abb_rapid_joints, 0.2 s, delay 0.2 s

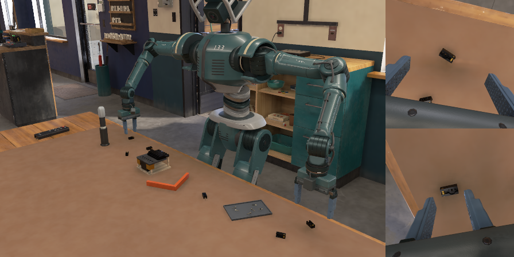R joints 55 92 -99 106 76 -48 -69, 267 -485 47, 0 0 -100, 100 -2 0, 42. L joints 78 96 -117 80 100 -52 -20, 250 639 74, 0 0 -100, 0 100 0, 110. Torso joints 455. Base. Camera 1211 1233 722, -59 -74 -33, -77 63 -3
T_ROB_R: MoveAbsJ [54.6,92.0,-99.0,106.3,75.8,-47.6,-69.3], vmax, fine, tool0;
T_ROB_R: g_MoveTo 42.4;
T_ROB_L: MoveAbsJ [77.8,96.4,-116.8,79.8,99.8,-52.1,-20.2], vmax, fine, tool0;
T_ROB_L: g_MoveTo 110.0;
Set_torso [454.7];
Set_base [0.0,0.0,0.0];

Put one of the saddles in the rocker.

T_ROB_R: MoveAbsJ [54.1,91.3,-99.3,105.6,75.6,-46.7,-69.0], vmax, fine, tool0;
T_ROB_L: MoveAbsJ [77.7,96.3,-116.8,79.9,99.6,-52.2,-20.1], vmax, fine, tool0;
Set_base [0.1,0.0,0.0];
